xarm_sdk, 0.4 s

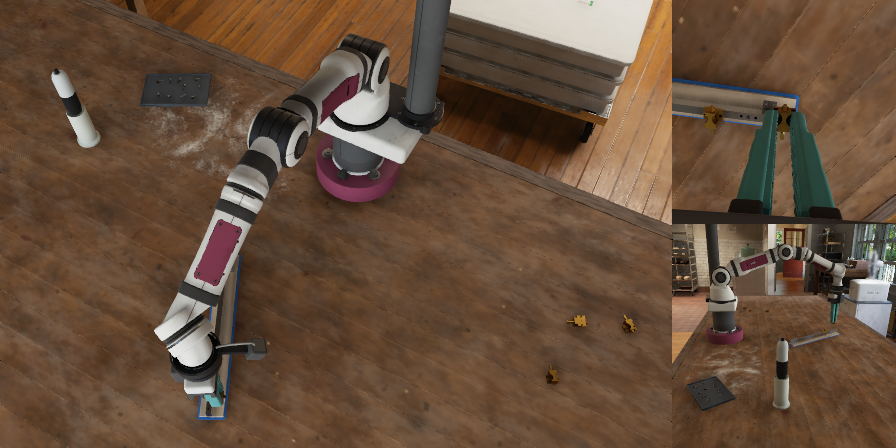R 550 41 832, -1 1 -100, 85 52 0, 11. Camera 763 382 1848, -48 -27 -84, -49 87 -1
arm.set_servo_cartesian([549.6, 40.5, 832.2, -180.0, -0.5, 121.6])
arm.set_gripper_position(115)

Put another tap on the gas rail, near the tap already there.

arm.set_servo_cartesian([560.1, 22.5, 827.1, -180.0, -0.5, 118.9])
arm.set_gripper_position(0)
